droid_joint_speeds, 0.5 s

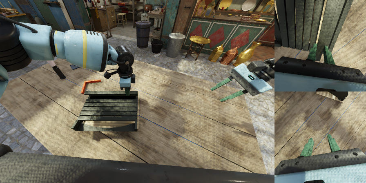R joints 77 61 -28 103 -79 102 97, 471 -332 242, 0 47 -88, 87 44 24, 46. L joints 136 18 -120 89 -69 67 -24, 533 83 153, 0 -1 -100, 100 6 0, 23. Torso joints 406. Base. Head 4 49. Camera 192 5 548, 66 5 -75, 7 -100 0

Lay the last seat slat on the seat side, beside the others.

[0.42, 0.38, -0.47, 0.17, -0.32, 0.29, -0.15, 0.58, -0.04, -0.02, -0.03, 0.00, -0.04, -0.04, 0.02, 1.00, 0.001, 0.000, 0.000, 0.000, 0.00, 0.00]
